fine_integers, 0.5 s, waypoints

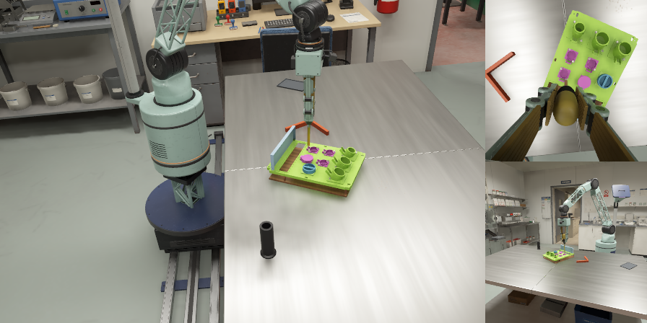R -41 -721 972, 1 1 -100, -94 -35 -1, 34. Base. Camera -1257 -1310 1708, 66 49 -57, 55 -83 -9
-4081,-72137,97189,-25674,17913,18,3429,0,0,0

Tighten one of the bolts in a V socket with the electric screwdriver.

-4115,-72198,95863,-25722,17952,-55,2453,-12,-10,-1
